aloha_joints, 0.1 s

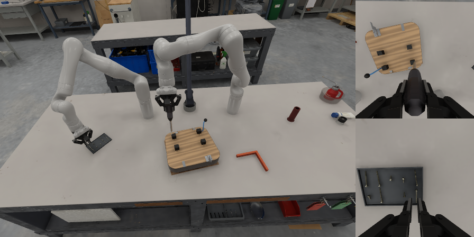R joints -77 47 -38 101 38 46 68, 340 -699 53, -1 0 -100, 74 -67 -1, 11. L joints 44 37 -30 55 17 91 -68, 359 -135 331, 1 -1 -100, 0 -100 1, 31. Camera 1043 -77 929, -71 -2 -71, 2 100 -5
[0.765, 0.638, -0.518, 0.960, 0.305, 1.594, -1.184, 0.36, -1.336, 0.818, -0.662, 1.759, 0.671, 0.811, 1.181, 0.13]

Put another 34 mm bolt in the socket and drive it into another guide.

[0.766, 0.638, -0.518, 0.957, 0.304, 1.596, -1.184, 0.23, -1.334, 0.815, -0.662, 1.764, 0.673, 0.806, 1.178, 0.13]
